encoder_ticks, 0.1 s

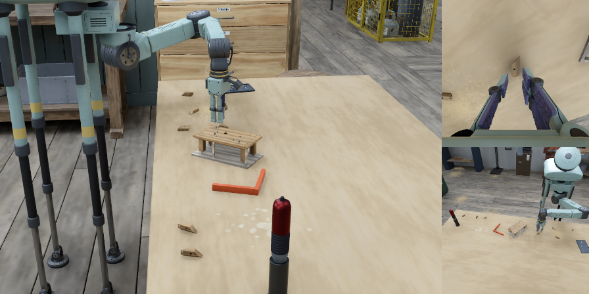R joints -38 100 86 126 80 88 -58, 575 -168 48, 0 0 -100, -50 -87 0, 27. Torso joints 582. Base. Camera 429 -2030 760, 7 91 -41, 100 -8 0
1618,3184,3028,3478,2955,3045,1390,27,582,0,0,2048

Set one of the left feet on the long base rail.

1633,3173,3055,3457,2981,3032,1398,27,582,0,0,2048
